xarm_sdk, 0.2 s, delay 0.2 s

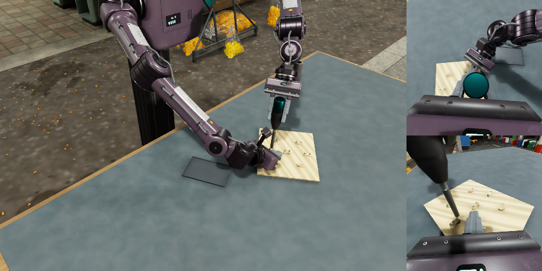R 650 -12 22, 10 88 -47, 99 -11 1, 0. L 617 -8 159, 26 -51 -82, -89 -45 0, 35. Base. Camera 1070 -746 772, -57 52 -64, 68 73 -1
right.set_servo_cartesian([650.2, -12.1, 21.6, 179.0, -62.0, 84.6])
right.set_gripper_position(0)
left.set_servo_cartesian([616.6, -8.0, 159.2, 180.0, -34.8, -63.1])
left.set_gripper_position(268)
base.move(0.0, 0.0, 0.0)

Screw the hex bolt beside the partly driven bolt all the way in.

right.set_servo_cartesian([648.5, -13.0, 14.4, 179.8, -61.1, 83.8])
left.set_servo_cartesian([615.6, -12.2, 168.9, 179.9, -34.9, -63.0])
left.set_gripper_position(0)
